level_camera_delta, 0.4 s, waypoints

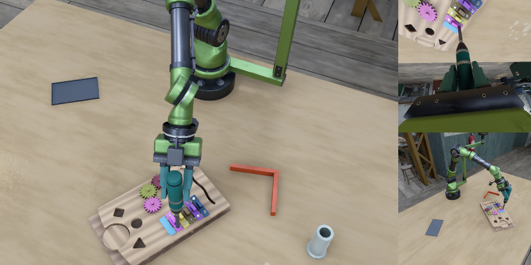R -50 799 481, -7 82 -56, 99 0 -12, 37. Camera 993, 0 78 63, 100 0 0

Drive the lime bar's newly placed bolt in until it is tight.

R499500500501500500463
